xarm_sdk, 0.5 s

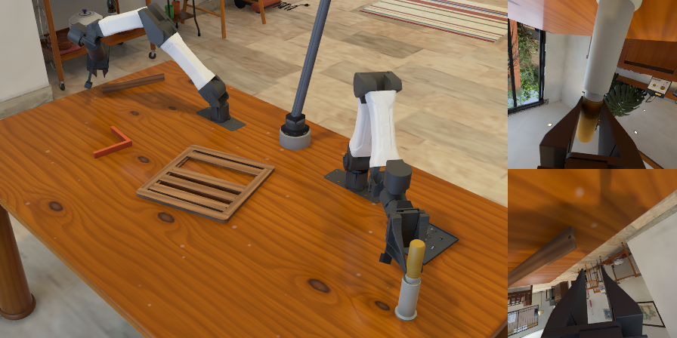R 217 -814 58, -42 -56 -71, 74 -66 9, 28. L 387 695 132, 63 77 -8, -78 63 -1, 31. Camera 1321 1198 1026, -58 -61 -54, -72 69 -2
right.set_servo_cartesian([216.6, -814.1, 58.3, 173.0, 44.0, 43.4])
right.set_gripper_position(319)
left.set_servo_cartesian([386.9, 695.0, 132.2, -174.6, 85.5, -123.8])
left.set_gripper_position(356)

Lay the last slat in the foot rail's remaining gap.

right.set_servo_cartesian([195.6, -826.1, 34.1, 170.0, 44.5, 36.7])
left.set_servo_cartesian([386.7, 694.8, 132.2, -174.5, 85.5, -123.8])
left.set_gripper_position(242)
